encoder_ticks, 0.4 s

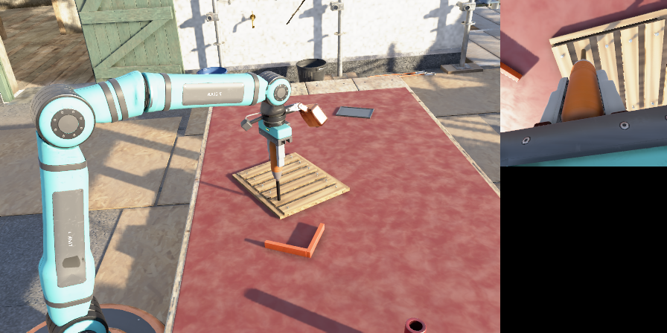R joints -31 7 95 0 78 2, 633 340 163, 0 -1 -100, -49 87 -1, 34. Base. Camera 607 -869 832, -4 87 -49, 100 0 -8
1699,2130,3134,2050,2932,2067,34,0,0,2048

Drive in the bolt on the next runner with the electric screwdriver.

1698,2129,3141,2048,2921,2069,25,0,0,2048
